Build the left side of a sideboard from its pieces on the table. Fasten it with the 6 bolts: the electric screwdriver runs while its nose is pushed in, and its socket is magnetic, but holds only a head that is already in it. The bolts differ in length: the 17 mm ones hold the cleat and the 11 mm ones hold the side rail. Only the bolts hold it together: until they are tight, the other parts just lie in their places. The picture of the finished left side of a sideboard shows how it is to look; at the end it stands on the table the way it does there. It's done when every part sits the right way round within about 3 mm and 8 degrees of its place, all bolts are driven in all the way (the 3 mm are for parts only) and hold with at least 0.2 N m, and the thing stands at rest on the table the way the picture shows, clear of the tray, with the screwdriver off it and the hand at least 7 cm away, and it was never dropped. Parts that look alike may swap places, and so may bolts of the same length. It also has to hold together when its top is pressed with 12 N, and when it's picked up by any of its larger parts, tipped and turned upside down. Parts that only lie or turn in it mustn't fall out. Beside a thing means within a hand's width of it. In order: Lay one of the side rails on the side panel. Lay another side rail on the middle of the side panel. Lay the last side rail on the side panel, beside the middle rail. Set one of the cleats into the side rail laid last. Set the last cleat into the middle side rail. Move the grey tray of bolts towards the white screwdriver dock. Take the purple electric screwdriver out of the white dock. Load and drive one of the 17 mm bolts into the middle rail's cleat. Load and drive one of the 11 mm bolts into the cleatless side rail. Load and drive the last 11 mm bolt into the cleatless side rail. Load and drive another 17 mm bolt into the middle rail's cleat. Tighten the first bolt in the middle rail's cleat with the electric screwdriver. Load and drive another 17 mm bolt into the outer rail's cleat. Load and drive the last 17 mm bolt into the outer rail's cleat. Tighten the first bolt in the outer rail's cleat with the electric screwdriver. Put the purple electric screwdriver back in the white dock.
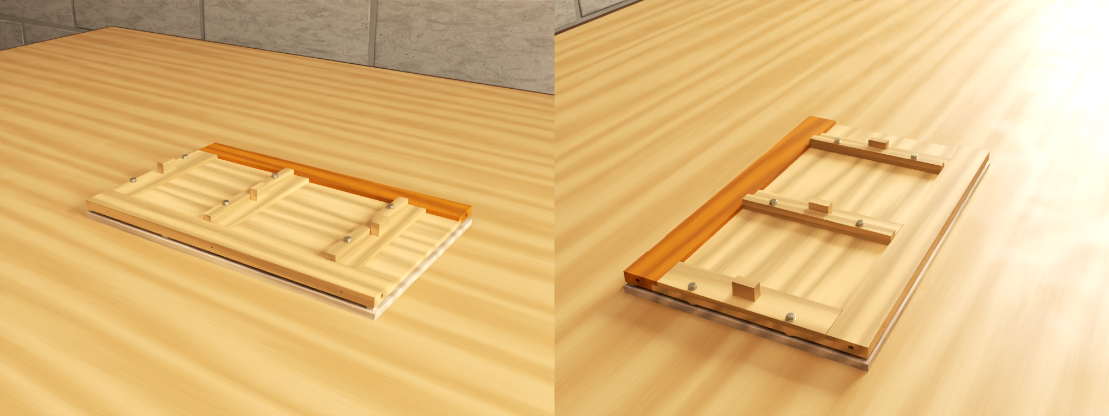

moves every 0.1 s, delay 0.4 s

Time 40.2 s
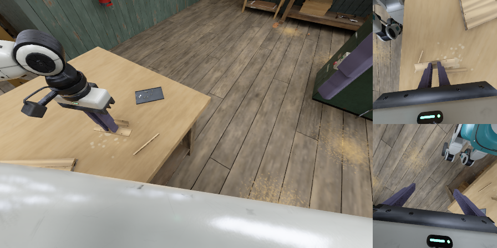C557 R578542295500600500400500504128e614477228 L435602310501600501402501518017e373532269

R496500502500499500500 L497500497500499500500 B500500580
R497500502501499500500 L497500498 B500500581
R498500502501499500500 L497500498500499500500 B500500582
B500500582
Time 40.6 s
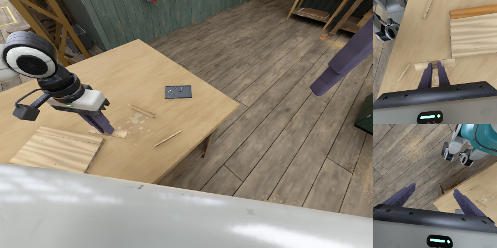C557 R576542297500600499400500502128e612476231 L433602308501600500401501515017e371532266

B500500580
R501500500 L501500501 B500500578
R502500499e499498497 L502500501 B500500577
R502500498500501500500 L503500502500501501500 B500500574
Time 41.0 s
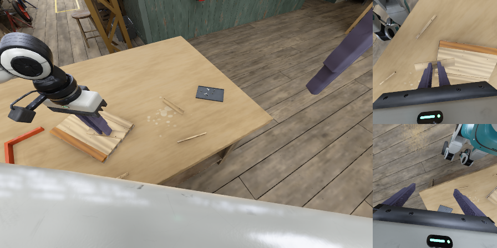C557 R575542298501600500400501500128e612475232 L432602307501600500401501514017e371532265

R503500497 L503500502 B500500570
R504500496500501500500 L504500503500501500500 B500500566
R505500495500502500500 L506499504500502500500 B500500562
R505500495500502500500 L506499504500502500500 B500500557
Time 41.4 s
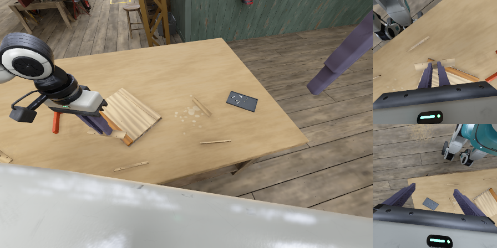C557 R576543297501600500400501501128e611475231 L432602308500600500401500515017e371532266

R506500495500502500500 L507500504500502500500 B500500552
R506500494500502500500 L508500505500502500500 B500500546
R507500493500503500500 L508500505500503500500e506495510 B500500539
R507500492500503500500 L509500506500503500500 B500500533
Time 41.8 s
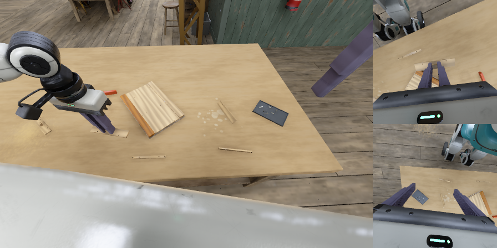C557 R578543295501600499400501503128e613476229 L435602310500600500401500517017e373532269

R508500492500503500500 L510500506500503500500 B500500526
R508500492500503500500 L510500506500503500500 B500500519
R508500491500503500500 L510500506500503500500 B500500512
R508500491500503500500 L511500506500503500500 B500500505
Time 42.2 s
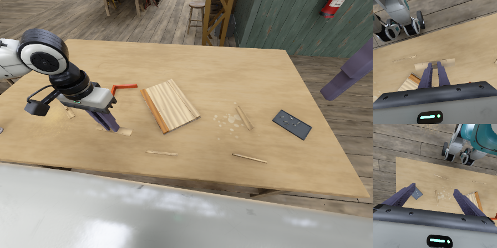C557 R581542292501600499400501507128e615477225 L438602312500600500402500521017e375530274

R507500492500503500500 L510500506500503500500
R506500493500502500500 L508500505
R503500495500501500500 L505500502500501499500
R501500498 L502500501
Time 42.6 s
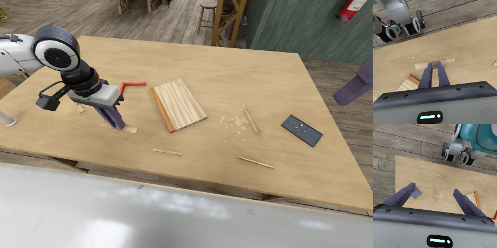C557 R584542289501600500401501512128e618480221 L443602315500600500403500526017e378529279

hold
hold
hold
L501500500
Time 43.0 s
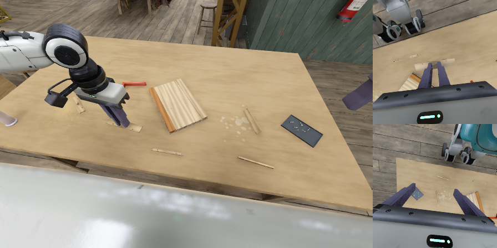C556 R586542286500600500401500514128e619481219 L445602316501600500404501527017e380529281

hold
L500500500
hold
hold
hold
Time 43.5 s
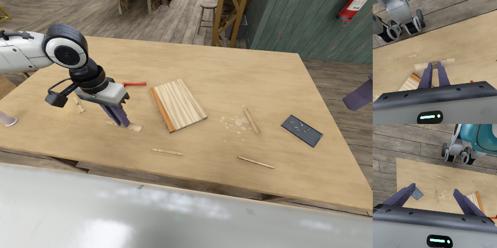C557 R586542286500600500401501514128e619481219 L445602316501600500404501527017e380529281

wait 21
L503500501500499500500
L511502504500497500500
L522504508500493500500
L532506512500489500500
L539508515500486500500
L542510517500485500500
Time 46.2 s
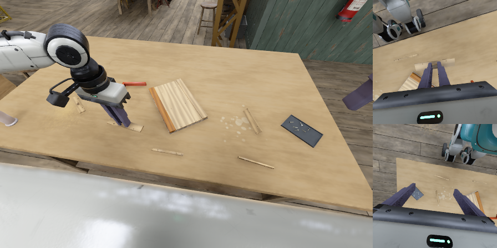C556 R586542287501600500401501514128e619481219 L447602317501600500403501525017e381529283

L544511517501484500500e539501530
L545510517501484499500
L545510517501484499500
L545511518500484499500
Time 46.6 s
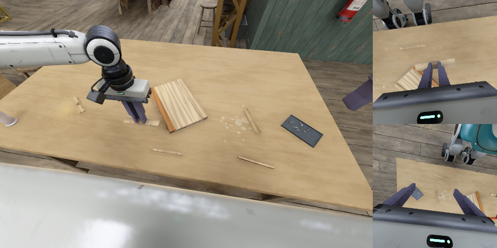C557 R586542287501600500401501514128e619481219 L464606323500600499400500505017e395530297

L545511519501485500500e545505517
L545511519501485500500
L540511516501485499500
L530514511501487499500
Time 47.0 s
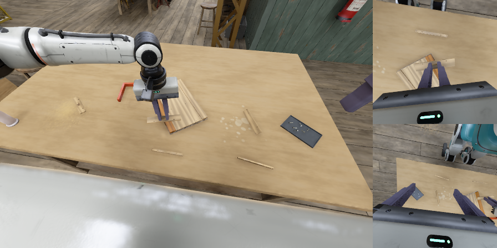C557 R586543286501600500401501514128e619481219 L484611331500600499402500480017e415533309

L519516507501490499500
L509515503501494500500
L502511500
L500505500
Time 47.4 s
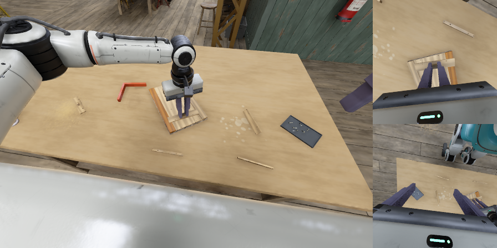C557 R586544287501600500401501514128e619481219 L501617338500600499409500459017e433537313

hold
hold
hold
hold
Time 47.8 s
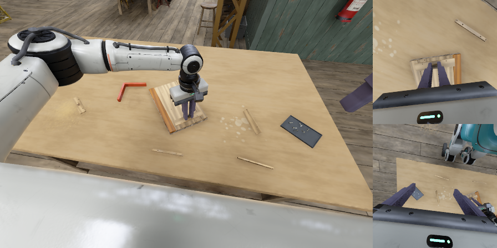C557 R586543287501600500401501514128e619481219 L504622338500600500411500454017e436539313

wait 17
L500502500500500499500
L500507498
L500511498501500498500
L501512499
L500509500501500498500
L500505500
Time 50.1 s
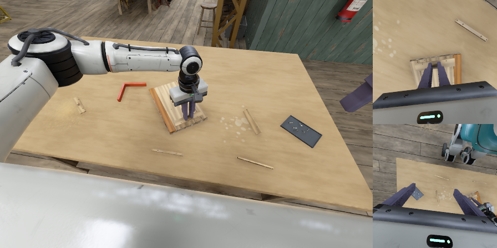C557 R586543287500600500401501514128e619481219 L504623338501600500411501455017e435540313

L500503500501500498500
L500502500
L500502500500500500500
L499501499
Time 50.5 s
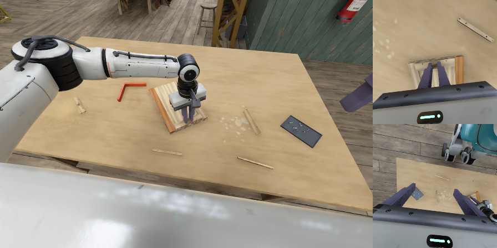C557 R586543287500600500401501514128e619481219 L504627338504600502411504454017e434543313

L498501498
L498501499
hold
L499502499499500502500
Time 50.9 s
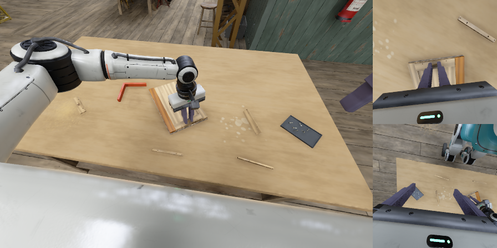C557 R586544287500600500401500514128e619481219 L504628337504600502411505455017e433543313

L499503500498500503500
L500502500498500503500
L500502501
L499501502
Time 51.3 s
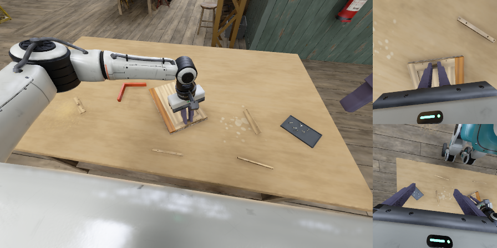C557 R586544287500600500401500514128e619481219 L503628337504600502411504455017e433543313

L499501501
hold
L500501500
L500501499
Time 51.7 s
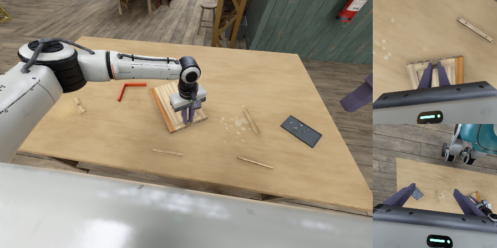C556 R586544287500600500401500514128e619481219 L503629337501600500411501454017e435544313

L501501498
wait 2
L500501500
L500502500
hold
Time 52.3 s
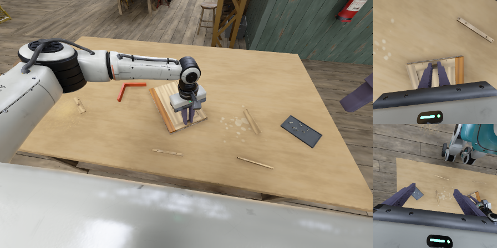C557 R586544287500600500401501514128e619481219 L504629337501600500411501454017e435544313

hold
hold
hold
hold
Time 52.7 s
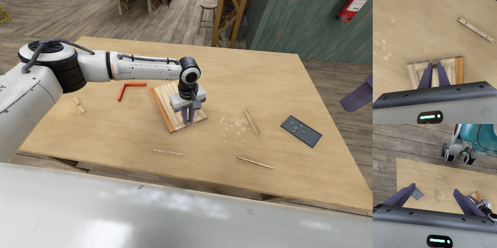C556 R586543287500600500401501514128e619481219 L504629337501600500411501454017e435544313

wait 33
R501500500
R502500499500501501500
R505500499501503502500
R507501498502504502500
R509502496502505503500e507510488
R511503495502505505500
R512504495502506506500e512518485
R512506495503507507500
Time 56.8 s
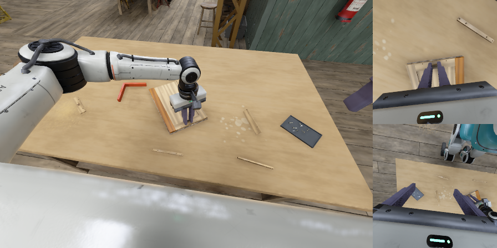C556 R588544286498600501402498518128e621484217 L504629337501600500411501454017e435544313

R510508495503506507500e514525484
R507511496502506508500
R504513497502505510500e514531489
R501515498502504511500
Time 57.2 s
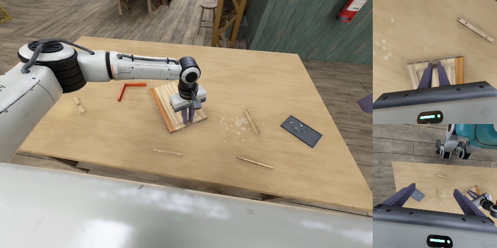C556 R593545284489599506404488527128e627493210 L504629337501600500411501454017e435544313

R496517500501503511500
R490518503501500511500e513540505
R483517505501498510500e513543512
R478517507501496510500e510542518
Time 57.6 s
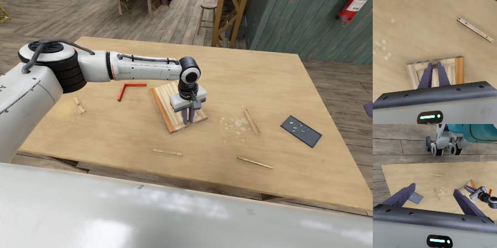C556 R595551282474596511410472533128e633507205 L504629337501600500411501454017e435544313

R472516508500494509500
R468513509500491507500e506536533
R463510510500489506500e502529538
R460508509501488504500e499522541 Le502500500
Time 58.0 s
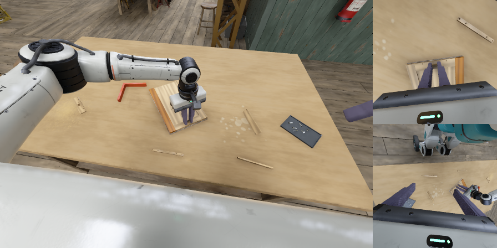C556 R588559284458590512415457530128e639525210 L504629337501600500411501454017e435544313

R459507507501487501500e497515544
R458504505501485498500e493509550
R458502504502484496500e490500552
R462503501502485494500e488493546 Le502500500
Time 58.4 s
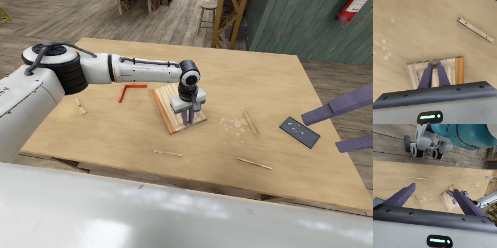C556 R573566288449586505416449517128e640541225 L504631337501600500411501454017e436545313

R469503499502486492500e485489543
R472504498503487491500e484483538
R476506496504488490500e483481534
R482505497504489489500e482478530
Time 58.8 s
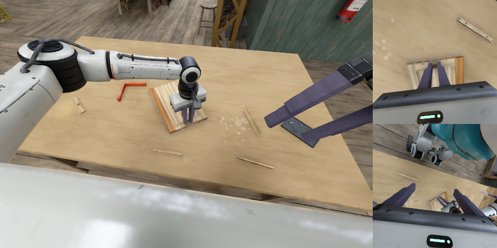C556 R555565289455589495411455496128e635540248 L504629337501600500411501454017e436543313

R486505498504490488500e482476526 L500502500e501503501
R490505498504492489500e482476522
R494504499504493489500e483478517 Le500504502
R497503500504494490500e483479513
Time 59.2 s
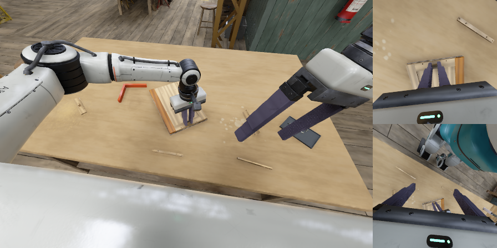C557 R544571288472596492407471476128e627535264 L504633337501600500411501454017e436545313

R498503500503495491500e485481510 Le502498501
R499502500503497492500
R500501501503498494500e491487506
R500502500502498496500
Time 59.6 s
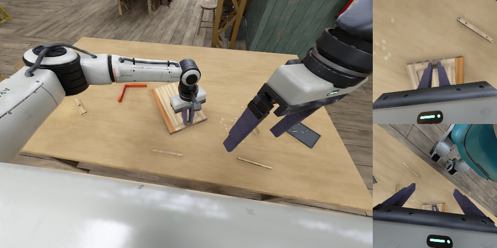C556 R540570287490599497407489464128e619522273 L504630337501600500411501455017e435545313

hold
hold
hold
hold
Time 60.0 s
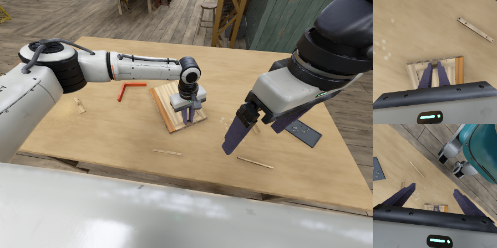C556 R540571287500600500408500460128e614516276 L504629337501600500411501454017e436544313

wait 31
L500501500
L500500499500500500515
L500500499500500500509
hold
hold
hold
hold
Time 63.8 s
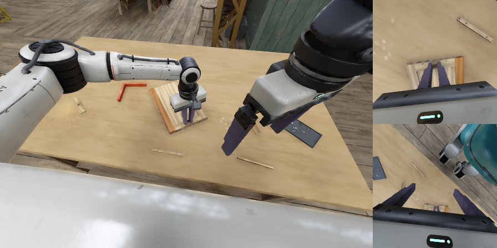C557 R540571287500600500408500460128e614516276 L504629337501600500411501454017e435544313

L500500501
hold
R502502502500503500460 L500498500
R506506506500509500460 L501495500
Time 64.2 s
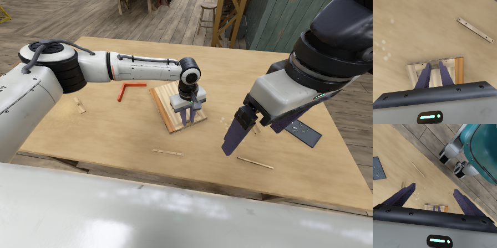C557 R540571287500600500408500460128e614516276 L504630337501600500411501455026e435544313

R511510510500517500460e508502493 L501492500
R514513513500525500500 L500490500
R515515516500531500460 L499487500
R516516517500534500460 L500483500
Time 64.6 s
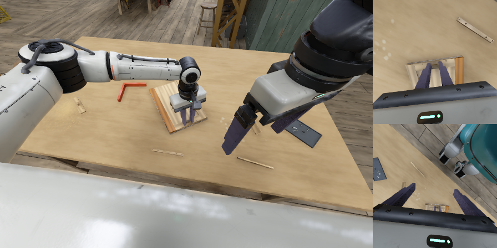C557 R541572288500600501406500466128e615517275 L504629337501600500411501454026e435544313

R517517518500535500460 L501482500
R517517519500535500460e508506492 L501483500
R517517519500535500460 L500484500e500489501
R517516518501535500468 L500485500
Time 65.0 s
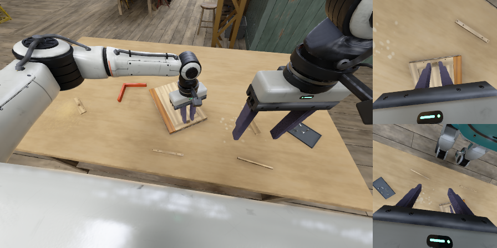C557 R548579295500600500401500511085e620520271 L504623337501600500411501454026e434541313

R517516516500535500500e506505494 L500487500
R516516516500535500500 L500489500
R516517517500535500500 L499493500
R515517518501535500500 L499495500
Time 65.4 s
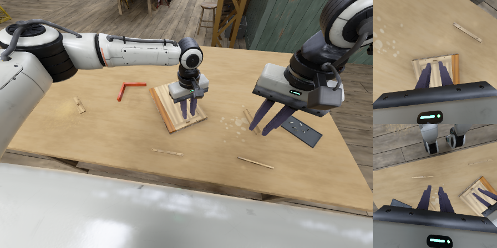C557 R556585303500600500421500561013e623522268 L504614337501600500411501454026e434535313

R516517518501535499500 L500496500
R518518518500535500500
R519518519500535500500e501504498
R518518517500535500500
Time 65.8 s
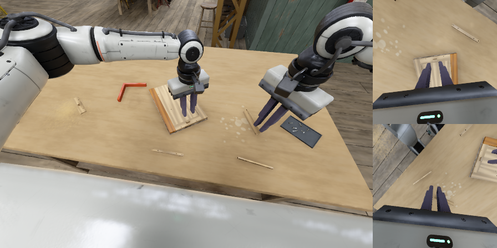C557 R563594311499600500464500593013e624526267 L504612337501600500411501454026e434534313

R516515517501535500500
R516515518501535500500
R517517519500535499500
R518518519500535499500
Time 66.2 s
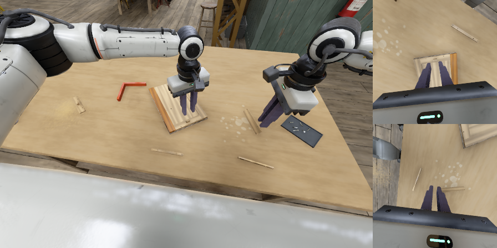C557 R572600319499600499518501598013e625527266 L504609337501600500411501455026e433533313

R518517519501535500500
R518516519501534500500
R515515517501531500500e495503506
R511515513500527499500 Le502497500
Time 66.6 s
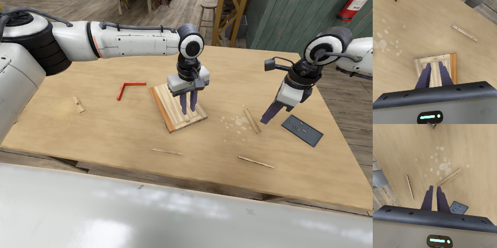C557 R579607327500600500567500574013e624530268 L504609337501600500411501454026e434533313

R507513508500520499500
R503512503501512500500
R502510501501506500500
hold
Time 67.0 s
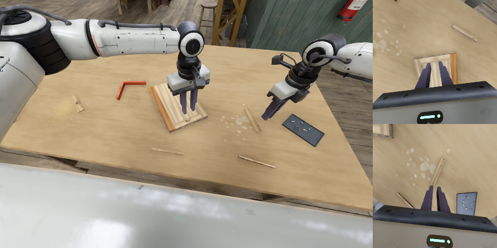C557 R586612334500600500594500535013e622530270 L504607337501600500411501454026e434531313

R500501500
hold
hold
hold
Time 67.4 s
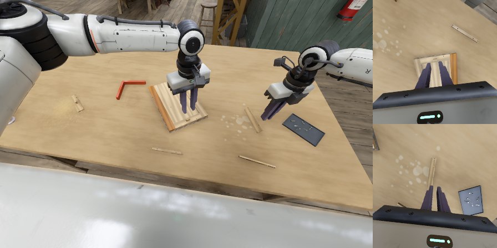C557 R587616335500600500597500523013e622532271 L504607337501600500411501454026e434530313

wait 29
R500501500500500501500
R500503499498500508500
R501506497496500516500
R501508495495500521500
R500509494495500523500
R499509495495500523500
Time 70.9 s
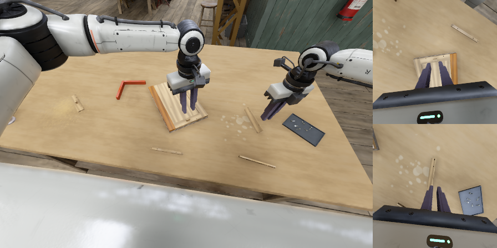C557 R586617334498600500597502524013e623533270 L504607337501600500411501454026e434530313

R499509496495500523500
R497510496495500522500
R494510496495500520500
R493509497497500512500
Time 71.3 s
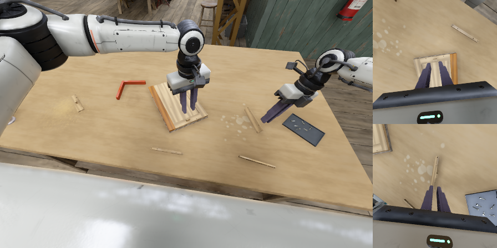C557 R587620332466594492591535522013e625541267 L504607337501600500411501454026e434530313

R494509498
R494507499
R495506499
R497503500
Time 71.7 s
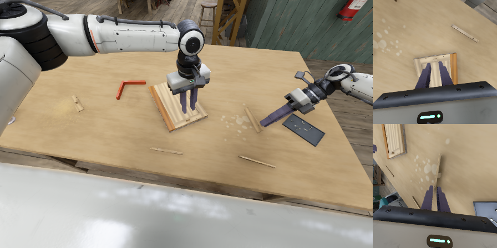C557 R585625330439578485576563518013e621550270 L504607337501600500411501454026e434530313

R499501500
hold
hold
hold
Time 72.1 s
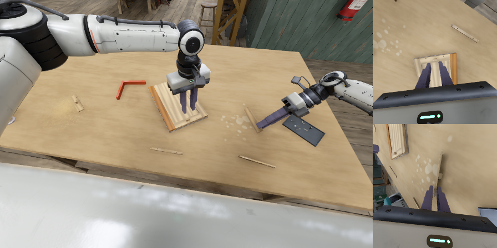C557 R583628330438577485575564518013e620551269 L504607337501600500411501454026e434530313

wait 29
R500500500500500500487
hold
hold
hold
hold
hold
hold
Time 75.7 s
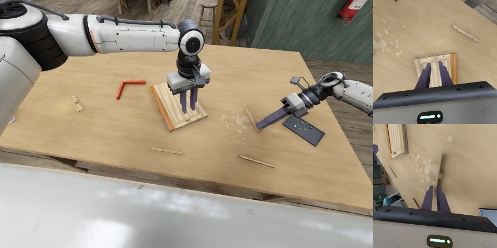C557 R583628330438577485575563518013e620551269 L504607337501600500411501454026e434530313

hold
L500500500500500500509
R500494500 L499499499499499499500
R499486500 L498498498497498497500
